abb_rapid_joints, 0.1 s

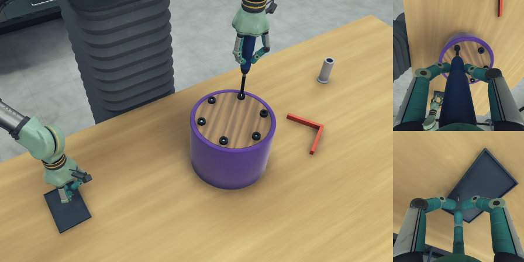R joints 64 53 -106 86 -123 63 -75, 446 -370 28, 0 0 -100, 15 -99 0, 11, tips 0 -14 133, 12 7 133, -12 7 132. L joints 102 40 -102 101 -112 99 75, 511 193 347, 3 -3 -100, 71 70 0, 21, tips 0 19 147, 20 -13 147, -12 -6 146. Torso joints 484. Base. Camera 1130 -340 973, -56 34 -76, 51 86 0
T_ROB_R: MoveAbsJ [64.5,52.9,-105.7,86.2,-123.1,62.6,-74.8], vmax, fine, tool0;
T_ROB_R: g_MoveTo 11.5;
T_ROB_R: Set_thumb [0.0,-13.8,132.6];
T_ROB_R: Set_index [11.6,6.7,132.6];
T_ROB_R: Set_middle [-12.1,7.0,132.2];
T_ROB_L: MoveAbsJ [102.5,39.5,-101.9,100.9,-112.1,98.7,74.6], vmax, fine, tool0;
T_ROB_L: g_MoveTo 21.1;
T_ROB_L: Set_thumb [0.0,19.2,146.7];
T_ROB_L: Set_index [19.6,-12.5,146.6];
T_ROB_L: Set_middle [-11.6,-6.2,145.6];
Set_torso [484.4];
Set_base [0.0,0.0,0.0];

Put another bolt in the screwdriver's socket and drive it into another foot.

T_ROB_R: Set_index [11.4,6.5,132.5];
T_ROB_R: Set_middle [-12.3,7.0,132.1];
T_ROB_L: MoveAbsJ [102.0,39.8,-101.9,101.3,-112.4,98.3,74.9], vmax, fine, tool0;
T_ROB_L: g_MoveTo 6.5;
T_ROB_L: Set_thumb [1.0,-6.6,131.7];
T_ROB_L: Set_index [-11.3,9.6,122.6];
T_ROB_L: Set_middle [13.4,5.8,128.5];
